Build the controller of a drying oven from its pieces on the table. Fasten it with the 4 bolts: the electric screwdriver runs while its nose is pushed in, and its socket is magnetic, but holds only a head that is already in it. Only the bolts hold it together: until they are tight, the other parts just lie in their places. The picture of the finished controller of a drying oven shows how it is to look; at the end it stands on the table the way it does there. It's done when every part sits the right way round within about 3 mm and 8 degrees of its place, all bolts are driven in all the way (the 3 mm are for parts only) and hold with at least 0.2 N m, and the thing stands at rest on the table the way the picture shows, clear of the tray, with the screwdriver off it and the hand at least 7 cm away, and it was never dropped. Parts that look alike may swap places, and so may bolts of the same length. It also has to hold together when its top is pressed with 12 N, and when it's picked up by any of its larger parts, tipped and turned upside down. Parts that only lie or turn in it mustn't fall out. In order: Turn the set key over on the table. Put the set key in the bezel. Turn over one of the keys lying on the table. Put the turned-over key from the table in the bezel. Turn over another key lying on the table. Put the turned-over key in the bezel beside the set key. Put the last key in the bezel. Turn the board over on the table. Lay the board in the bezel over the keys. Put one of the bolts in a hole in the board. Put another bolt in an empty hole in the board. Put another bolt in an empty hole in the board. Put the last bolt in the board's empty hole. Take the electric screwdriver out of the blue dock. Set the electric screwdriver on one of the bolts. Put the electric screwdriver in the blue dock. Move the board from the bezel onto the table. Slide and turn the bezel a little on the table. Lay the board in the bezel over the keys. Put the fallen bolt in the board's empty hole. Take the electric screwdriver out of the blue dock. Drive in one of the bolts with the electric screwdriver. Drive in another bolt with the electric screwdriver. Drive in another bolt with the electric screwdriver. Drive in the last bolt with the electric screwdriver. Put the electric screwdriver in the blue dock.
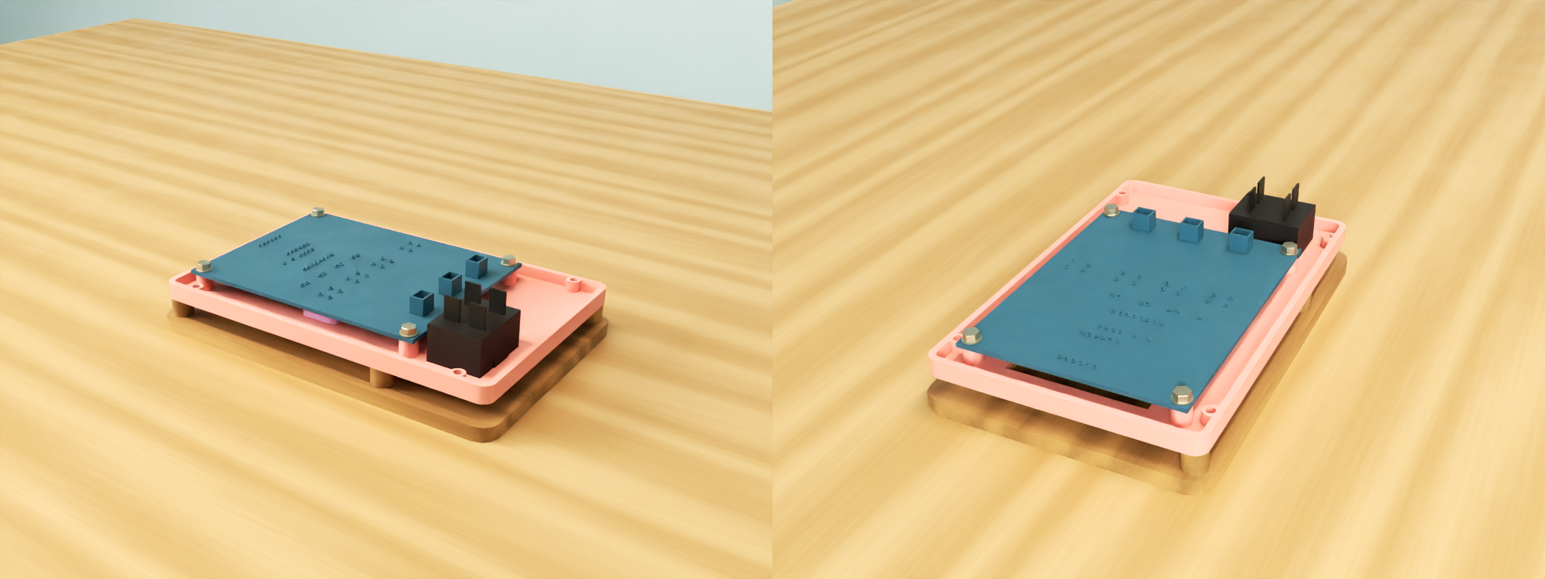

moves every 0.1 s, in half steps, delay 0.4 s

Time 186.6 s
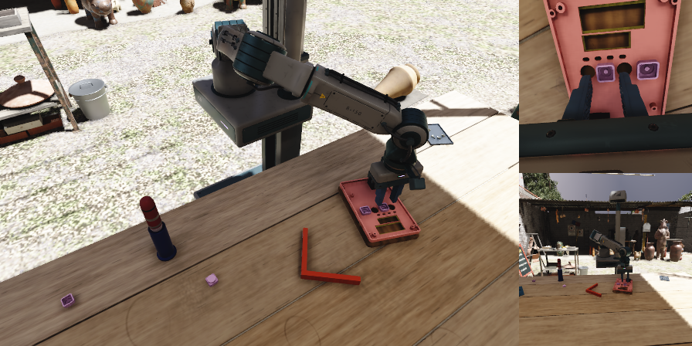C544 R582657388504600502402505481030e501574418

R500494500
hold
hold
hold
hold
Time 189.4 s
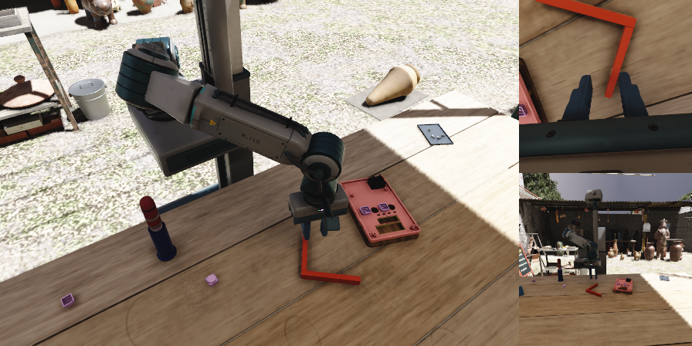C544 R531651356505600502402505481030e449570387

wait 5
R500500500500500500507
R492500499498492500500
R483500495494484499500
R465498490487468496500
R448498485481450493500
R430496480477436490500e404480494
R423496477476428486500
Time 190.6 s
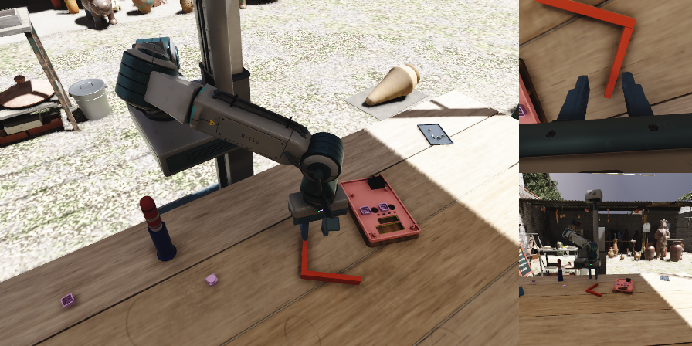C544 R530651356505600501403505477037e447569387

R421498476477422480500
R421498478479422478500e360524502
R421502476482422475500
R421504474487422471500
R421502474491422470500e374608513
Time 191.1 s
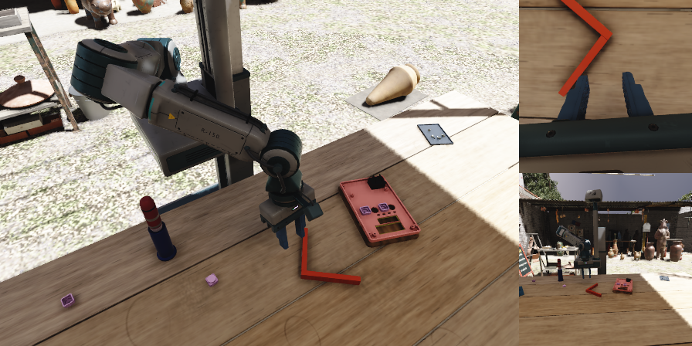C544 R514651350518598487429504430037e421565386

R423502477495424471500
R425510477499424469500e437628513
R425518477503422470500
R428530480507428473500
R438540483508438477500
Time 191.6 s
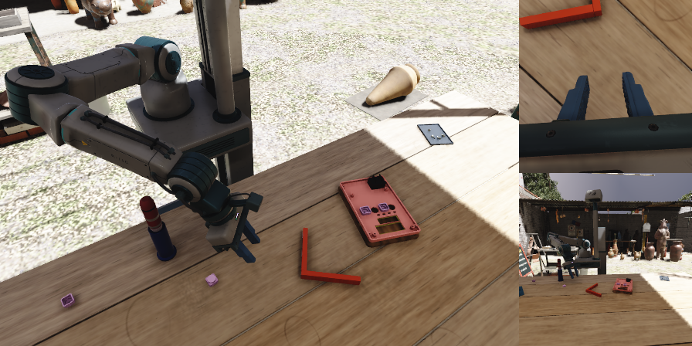C544 R495651344545589496486502401037e392581388

R457546491509454485500
R475544494506472491500
R488536498503486496500
R496524499e514518498
R502510500500498502500
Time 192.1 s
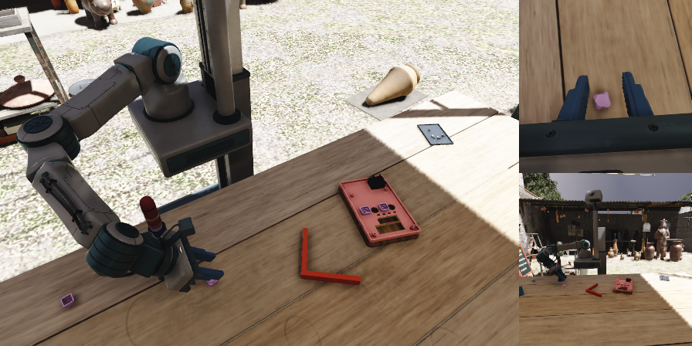C544 R475658338558573536553500415037e389611388

R502504500
hold
hold
hold
hold
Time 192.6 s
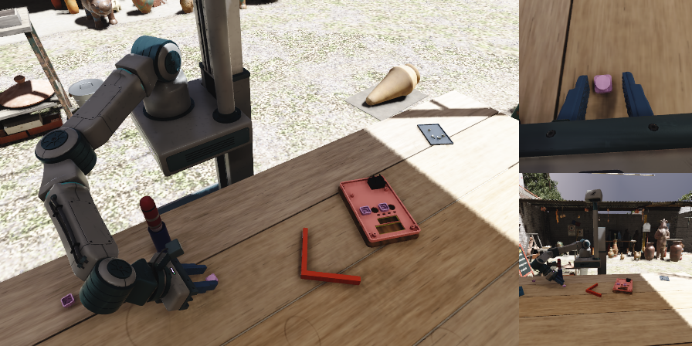C544 R473665338556571543561500421037e392614387

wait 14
R500500502
R501502504500502500500
R501508506
R501514506500502500500
R501516506
R501516506500502500500
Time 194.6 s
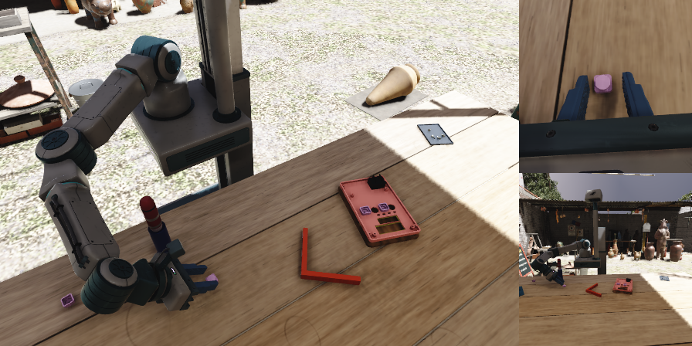C544 R473665338556571543561500421037e392614387

R501514504
R500510502
R500506500
hold
hold
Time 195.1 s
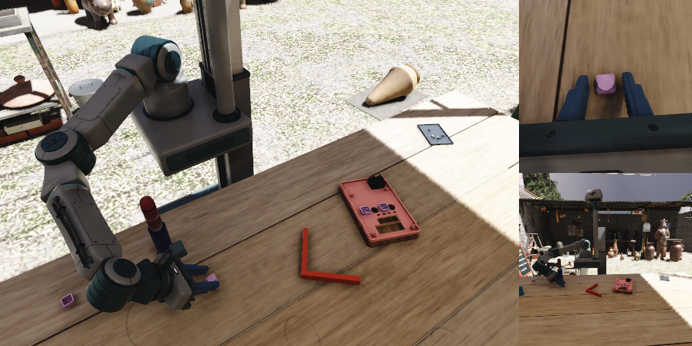C544 R473669340556571542559500419037e391616388

R500498500500500500480
hold
hold
hold
hold
R500500502500500500493
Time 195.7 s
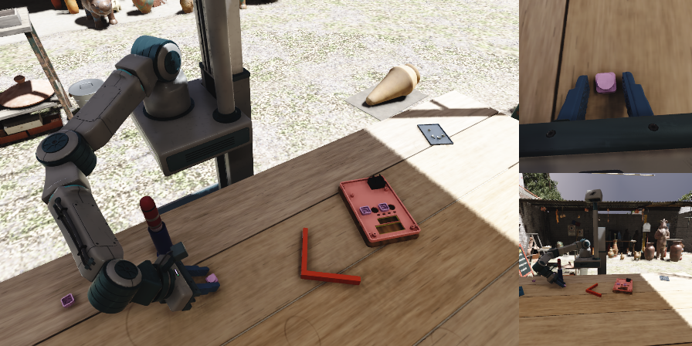C544 R473670340556571542559500419023e391617388

R500500502500500500504
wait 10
R500498500
R500494500498500502500
R500490500492500509500
R500488500487500518500
R502490502478500531500e495450495
R502492500471500540500
R500494500466500547500
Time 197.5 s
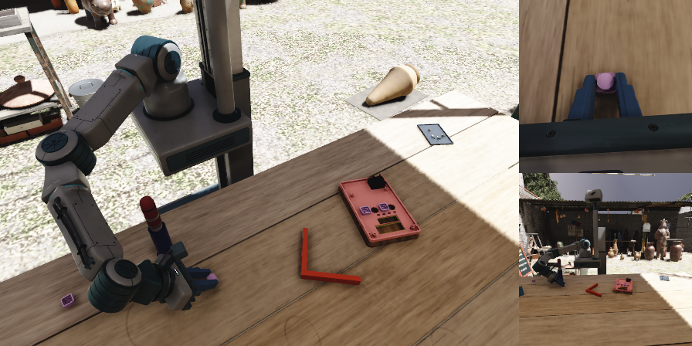C544 R473669340555572541559500419022e390615388

R500494500463500550500e524412488
R502496502461500550500
R500496502461500550500
R500498502463500552500e569426490
R502496502463500552500
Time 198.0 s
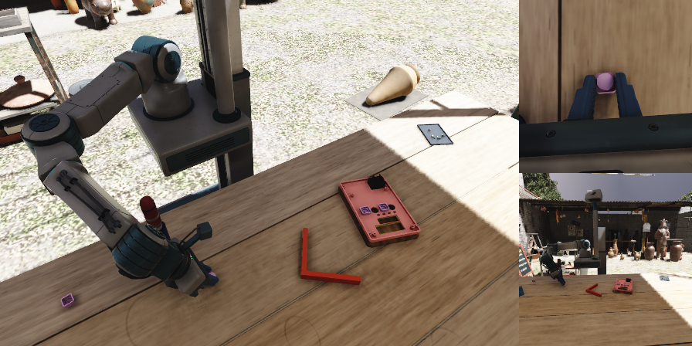C544 R473667340532592524559500419022e390601387

R502498502463500552500e593454492
R500498500461500552500
R498504500461500552500
R500504500463500552500e606498496
R500504502465500549500
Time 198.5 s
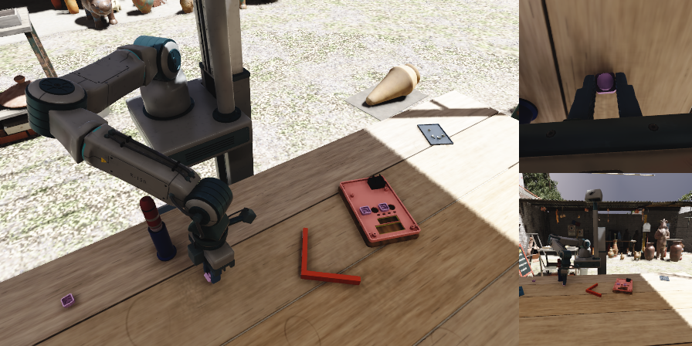C544 R473667340485598489559500419022e406581384

R500506502468500543500
R500506502476500534500
R500506502484500524500
R500504502492500513500e520520499
R500504500
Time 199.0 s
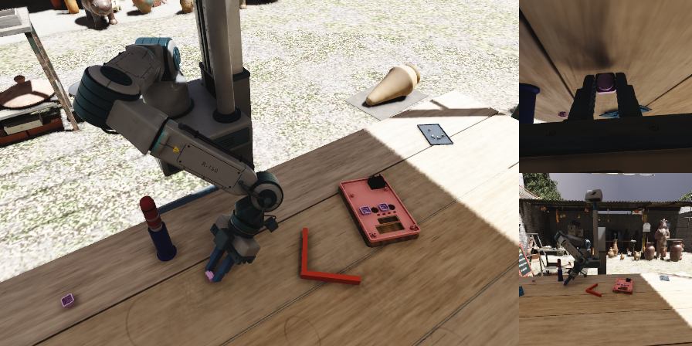C544 R473667340445572458560499420022e433577383

R500504500
hold
R500500502
hold
hold
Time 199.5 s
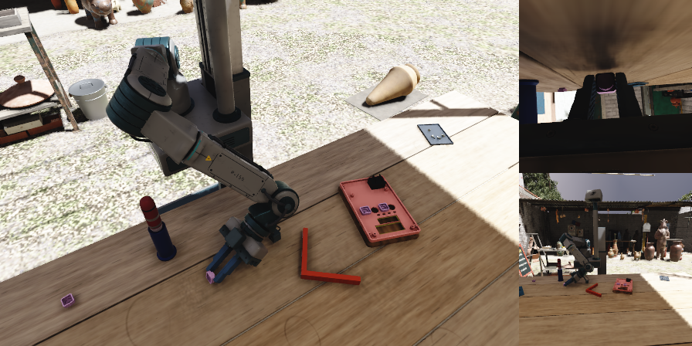C544 R473668340433554450560500420022e444582383

hold
hold
R500500500
R500502500
R500504500
hold
R500502498
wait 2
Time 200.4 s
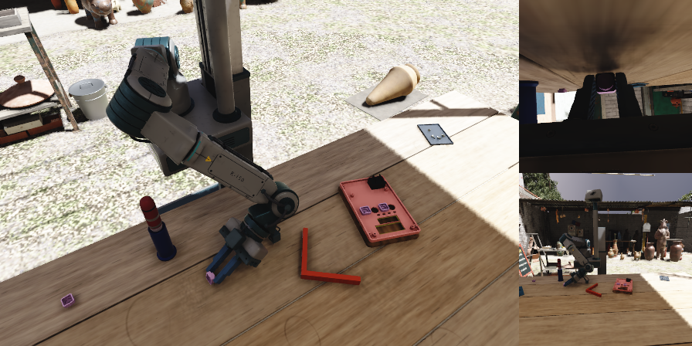C544 R473669340433554450560500420022e444582383

R500500502500500500515
hold
hold
hold
hold
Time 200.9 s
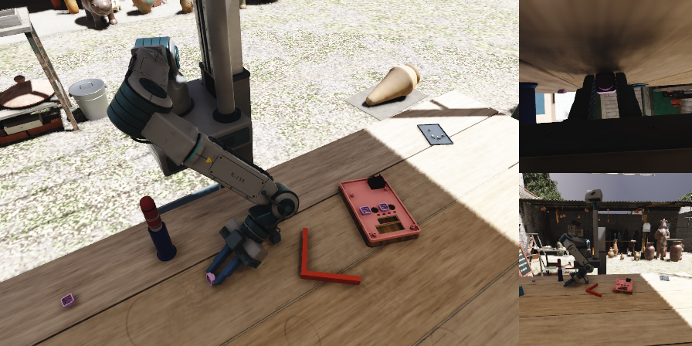C544 R473669340433554450560500420024e444582383

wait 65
R500498500500500498500
R500496500503500492500
R500494500508502487500
R500488500516506480500
R498486500519514471500
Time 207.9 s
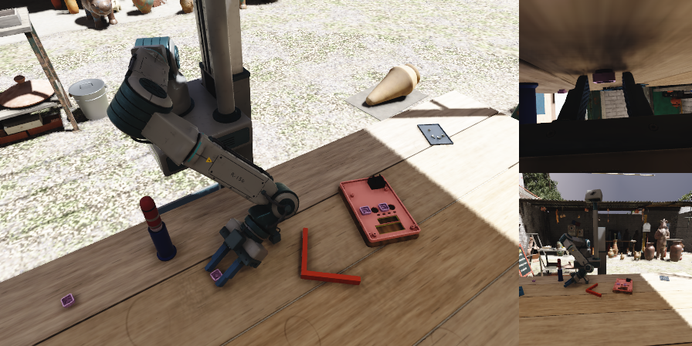C544 R473669340433554450560500420037e444582383

R498486502520528465500
R500488502521542463500e450508495
R504492501516556464500
R504496503510566465500
R504498503506570466500e464522496
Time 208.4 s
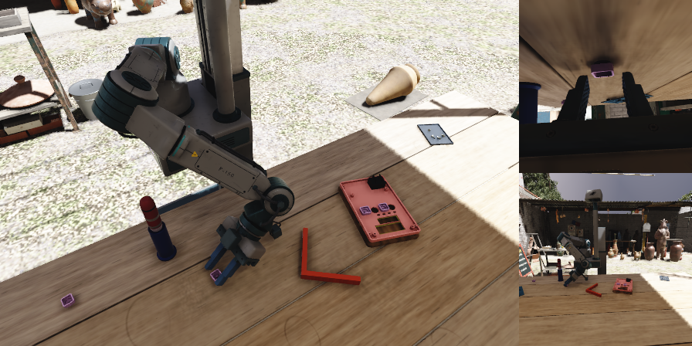C544 R473667340440569459555499417037e436578383

R502500502502570466500
R501502504498570467500
R503498505493570468500e438508504
R504498503489570468500
R502500500485568469500
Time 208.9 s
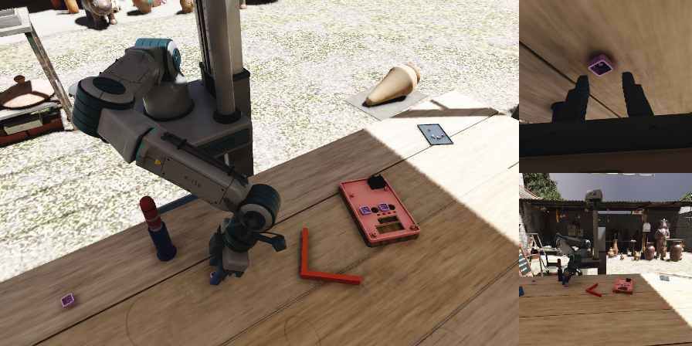C544 R474665340458591499499499400037e423583381

R502502502484562475500e437494511
R501506504485552481500
R501512504488538486500
R502514502492524490500
R500516500494512497500
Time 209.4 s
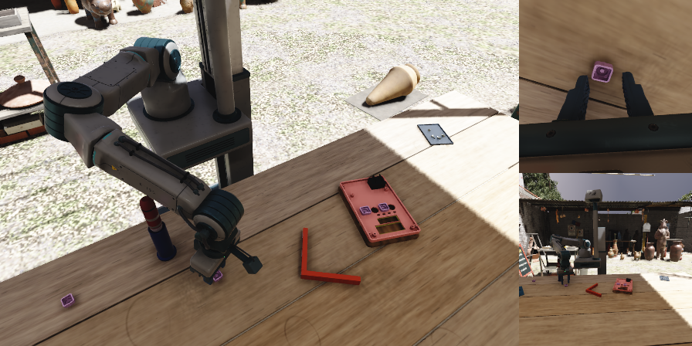C544 R474665341490599507439500421037e407583383

R500516500
R500512500500500500500
R500506500
hold
R500500500500500500480
